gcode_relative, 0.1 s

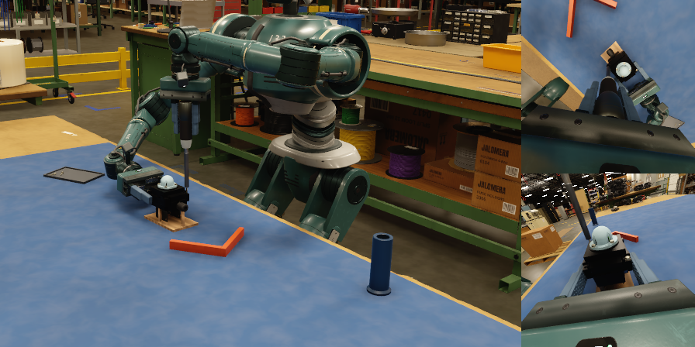R 454 32 818, -8 99 -14, 100 8 0, 72. L 417 88 993, 0 0 -100, 64 -77 0, 34. Base. Camera 1268 1432 1377, -60 -74 -30, -78 62 2

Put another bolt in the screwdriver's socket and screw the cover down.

T1 G91 G1 X0.0 Y0.0 Z0.0 A0.0 B0.0 C0.0 S61.6
T2 G91 G1 X0.3 Y-0.5 Z-0.8 A0.0 B0.0 C0.0 S0.2
